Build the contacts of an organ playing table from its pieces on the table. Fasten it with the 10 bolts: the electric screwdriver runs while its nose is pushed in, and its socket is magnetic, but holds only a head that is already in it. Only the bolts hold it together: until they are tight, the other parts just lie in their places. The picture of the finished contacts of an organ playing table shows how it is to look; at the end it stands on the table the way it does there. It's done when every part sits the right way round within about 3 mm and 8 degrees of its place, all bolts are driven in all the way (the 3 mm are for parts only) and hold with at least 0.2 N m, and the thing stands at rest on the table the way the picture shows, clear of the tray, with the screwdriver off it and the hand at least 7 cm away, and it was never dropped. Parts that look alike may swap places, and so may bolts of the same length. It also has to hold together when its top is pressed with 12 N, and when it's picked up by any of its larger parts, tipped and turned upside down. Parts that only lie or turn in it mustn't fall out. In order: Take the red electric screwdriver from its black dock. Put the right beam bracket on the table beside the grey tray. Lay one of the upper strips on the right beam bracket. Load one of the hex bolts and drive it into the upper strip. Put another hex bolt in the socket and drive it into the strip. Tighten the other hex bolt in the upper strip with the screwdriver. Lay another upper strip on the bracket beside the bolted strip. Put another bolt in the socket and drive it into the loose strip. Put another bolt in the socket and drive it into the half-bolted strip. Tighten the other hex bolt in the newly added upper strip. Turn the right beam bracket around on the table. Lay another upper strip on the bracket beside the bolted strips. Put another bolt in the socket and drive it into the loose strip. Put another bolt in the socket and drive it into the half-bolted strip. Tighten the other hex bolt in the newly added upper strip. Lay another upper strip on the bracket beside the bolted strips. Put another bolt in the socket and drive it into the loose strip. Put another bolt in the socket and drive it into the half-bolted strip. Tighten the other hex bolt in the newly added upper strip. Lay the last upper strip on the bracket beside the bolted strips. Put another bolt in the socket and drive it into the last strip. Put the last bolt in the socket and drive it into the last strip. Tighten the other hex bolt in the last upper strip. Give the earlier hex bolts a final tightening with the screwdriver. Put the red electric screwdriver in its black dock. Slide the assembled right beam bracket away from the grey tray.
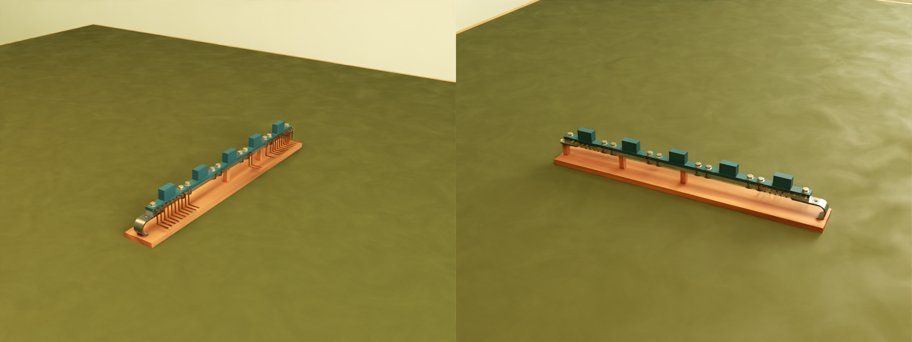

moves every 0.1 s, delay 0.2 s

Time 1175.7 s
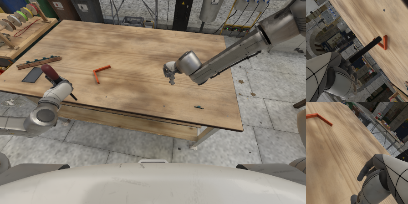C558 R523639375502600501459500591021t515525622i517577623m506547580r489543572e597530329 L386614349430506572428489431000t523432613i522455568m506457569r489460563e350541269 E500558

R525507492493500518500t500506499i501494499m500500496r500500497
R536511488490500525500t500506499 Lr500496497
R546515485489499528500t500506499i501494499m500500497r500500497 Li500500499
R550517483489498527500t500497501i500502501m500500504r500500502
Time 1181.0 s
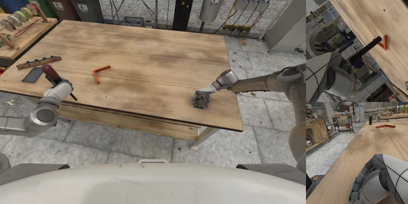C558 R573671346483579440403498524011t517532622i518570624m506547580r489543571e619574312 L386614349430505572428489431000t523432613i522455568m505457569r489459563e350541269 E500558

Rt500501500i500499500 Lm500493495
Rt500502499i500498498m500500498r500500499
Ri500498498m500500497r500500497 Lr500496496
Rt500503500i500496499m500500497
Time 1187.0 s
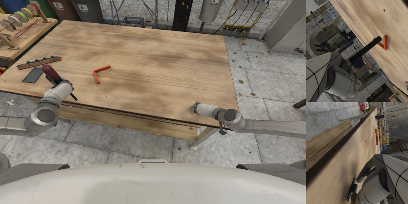C558 R572669344518572567403502524015t516528622i518573624m507547580r489543571e647578270 L386614349430505572428489431000t523432613i522455568m506457569r489460563e350542270 E500558

R501494499
R500489499499503501500
R500486500497508502500 Lr500496497
R500487500494515503500
R500489500491523505500
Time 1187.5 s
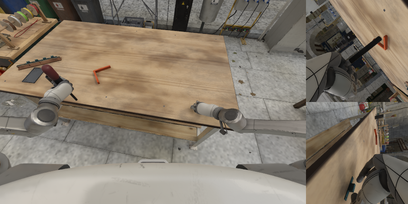C558 R572667344519573566403502526015t516528622i518573624m507547580r489543571e647576271 L386614349430505572428489431000t523432613i522455568m506457569r489460563e350542270 E500558

R500493500488528507500t500503500i500496500
R501495499488531508500t500502500i500498499e493502517
R502496499489532509500t500502500i500497499m500500498r500500498
R502497499490532511500t500502500i500498499m500500497r500500497
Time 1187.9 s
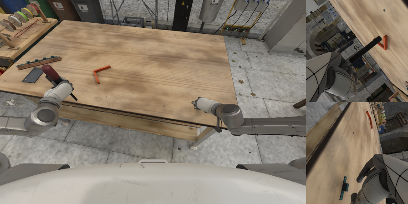C558 R573663344530583548416500554015t516529622i518572624m507547580r489543571e646573276 L386614349430505572428489431000t523432613i522455568m506457569r489459563e350542270 E500558

R502497499491532512500m500500497r500500497
R503497499493532513500m500500497r500501497e495508503
R504498499495532514500t500502500i500498500
R504499499497532514500
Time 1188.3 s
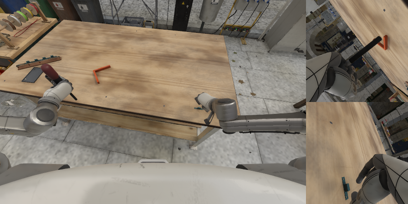C558 R574662343531593518450500587011t517531622i518569623m507547577r489543568e644575279 L386613349430505572428489431000t523432613i522455568m506457569r489459563e350541270 E500558

R505499498499531514500e499512495
R505499498500530514500t500499500i500501501m500500502r500499505
R504501498501524511500t500499500
R502501498501517507500m500500502 Lm499493496
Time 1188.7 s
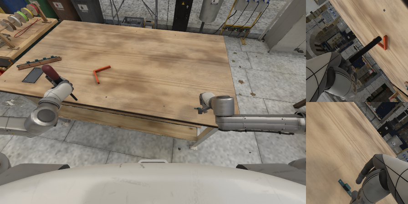C558 R575662342514599501495500600008t517533622i518568623m507547575r489544567e643580277 L386614349430505572428489431000t523432613i522455568m506457569r489459563e350542270 E500558

R501501498501510504500m500500502 Lr499496497
Rm500500502
Rm500500502
Rm500500502 Lm500493495
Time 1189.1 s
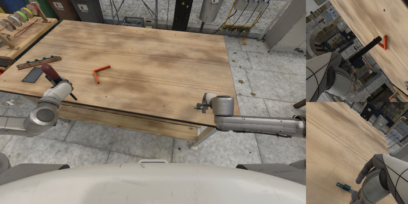C558 R576662341501600500523500597009t517532622i518569624m507547577r489543571e643584275 L386613349430505572428489431000t523432613i522455568m505457569r489459563e350541270 E500558

hold
hold
Lr500497496
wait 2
Lm500493495
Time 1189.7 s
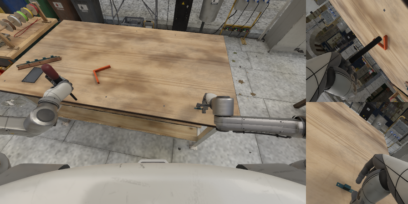C558 R576662341502600500523500597009t517532622i518569624m507547580r489543572e643584274 L386613349430505572428489431000t523432613i522455568m505457569r489459563e350541270 E500558

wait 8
Ri500499500
R500501500500499500500t500502500i500498499
R499503501500497500500t500505499i500495498m500500497r500500497
R497506502501494500500t500505499
R495508502501492500500t500500501i500501501m500500501r500500501
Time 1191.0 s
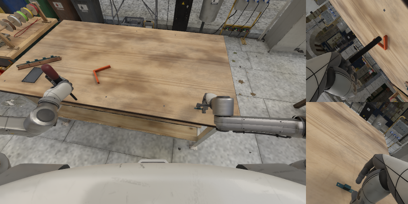C558 R576663341502600500523500597009t517533622i518568624m507547580r489543572e643584275 L386613349430505572428489431000t523432613i522455568m506457569r489459563e350541270 E500558

R495509502500493500500r500500502
R496508503500494500500t499497501 Lm501493495
R498507501
R500506499e499501502
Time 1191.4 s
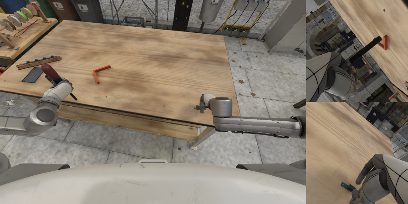C558 R574666342502600500513500599006t517535622i518567624m507546579r489543571e642585275 L386613349430505572428489431000t523432613i522455568m506457569r489459563e350541270 E500558

R501505499500500501500
R501504500
R501503499 Lm499493496
R500502499 Lr499496497
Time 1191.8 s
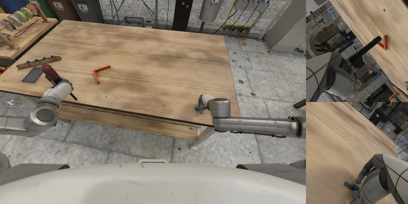C558 R573669343502600500510500599008t517534623i518568624m507547580r489543571e642586276 L386613349430505572428489431000t523432613i522455568m507457569r489460563e350541270 E500558

hold
hold
Rt500502500i500498500
Rt501505500i500495500
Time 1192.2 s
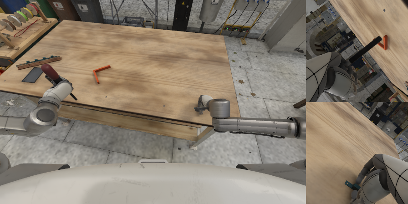C558 R573670343501600500510500599008t517534623i518568624m507547580r489543571e641587276 L386613349430505572428489431000t523432613i522455568m506457569r489459563e350541270 E500558

Ri500494500
Rt501506500i501494500
Rt501506500i501494500
Rt501505500i501494500
Rt500502499i500498499 Lr500496496
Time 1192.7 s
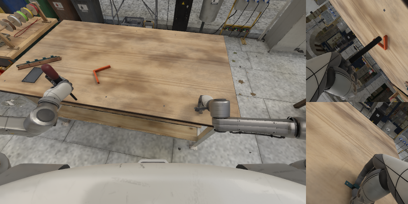C558 R573670343501600500510500599000t518538623i519563624m507547580r489543571e641587275 L386613349430505572428489431000t523432613i522455568m506457569r489459563e350541270 E500558

Rt500504498i500496497m500500498r500500498 Lm500493495
Rt501505497i501495496m500500496r500500497
Rt500506498i501494497r500500497
Rm500500496r500500497
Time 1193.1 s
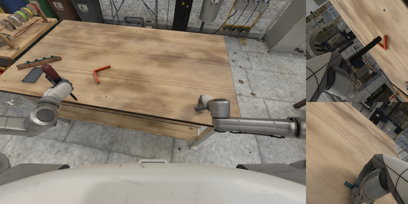C558 R573670343501600500510500599000t518541623i519561624m507547580r489543571e641586276 L386613349430505572428489431000t523432613i522455568m506457569r489459563e350541270 E500558

Rt500505499m500500497r500500497
Rm500500497r500500497
Rt500505498m500500497r500500497
Rm500500497r500501497
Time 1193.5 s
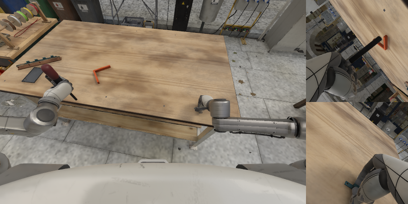C558 R573670343501600500510500599000t518541622i519561624m507547575r489544567e641587275 L386613349430505572428489431000t523432613i522455568m506457569r489459563e350541270 E500558

hold
Rm500501498r500501498
Rt500505499r500501499
Li499500499
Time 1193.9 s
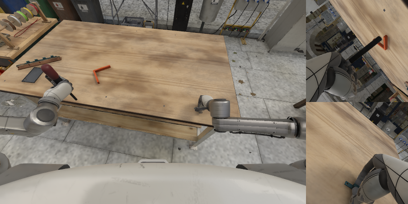C558 R573670343501600500510500599000t518541622i519561624m507547571r489544563e641587275 L386613349430505572428489431000t523432613i522455568m506457569r489459563e350541270 E500558

hold
Rt500505498
Rt500505498
R501497499t500505498
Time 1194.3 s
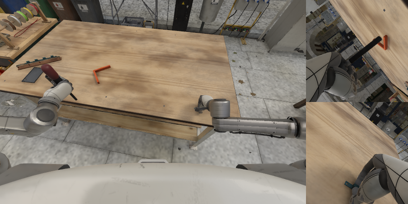C558 R573670343501600500510500599000t518541623i519561624m507548570r489545562e641587275 L386613349430505572428489431000t523432613i522455568m506457569r489459563e350541270 E500558

R501494499t500505498
R501491499t500505498 Li500500499
R500490499t500505498
R500490499t500505499
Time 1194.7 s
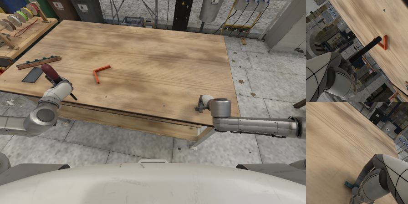C558 R573669343501600500510500599000t518541622i519561624m507548570r489545562e642586275 L386613349430505572428489431000t523432613i522455568m506457569r489459563e350541270 E500558

R500492499t500505499
Rt500505498
Rt500505498
Rt500505498
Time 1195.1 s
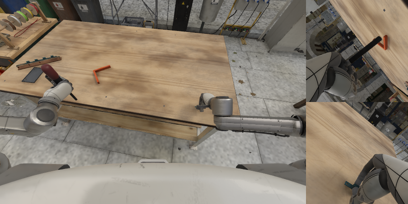C558 R573665343501600500510500599000t518541623i519561624m507548570r489545562e642584276 L386613349430505572428489431000t523432613i522455568m506457569r489459563e350541270 E500558

Rt500505498
Rt500505498 Lr499497497
Rt500505498
Rt500505499
Rt500505499 Li500500499
Rt500505499
Rt500505498
